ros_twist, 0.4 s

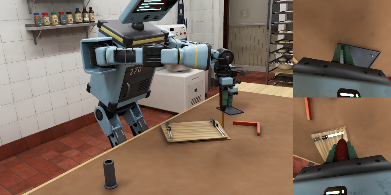R 623 -17 946, 1 1 -100, 69 -72 0, 30. L 451 419 779, 0 0 -100, 87 -50 0, 10. Base. Camera 1174 -1157 1352, -64 71 -29, 75 65 -6

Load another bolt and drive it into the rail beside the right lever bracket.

right_twist: {linear: {x: 0.000, y: 0.000, z: 0.000}, angular: {x: 0.00, y: 0.00, z: 0.00}}
right_gripper: {position: 0.000}
left_twist: {linear: {x: 0.000, y: 0.000, z: -0.001}, angular: {x: 0.00, y: 0.00, z: 0.00}}
left_gripper: {position: 0.000}
cmd_vel: {linear: {x: 0.000, y: 0.000}, angular: {z: 0.000}}
